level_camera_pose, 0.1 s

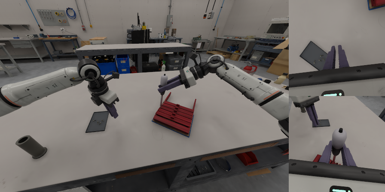R 90 268 456, -81 56 17, 21 0 98, 29. L -157 367 355, 11 98 16, 82 0 -57, 11. Base. Camera 445, 0 57 82, 100 0 0
R523567364419556517521500598029 L461592339511598516582500443011 B500500500

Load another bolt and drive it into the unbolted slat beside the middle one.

R523566364419556517521500598020 L452593338506599510595497469011
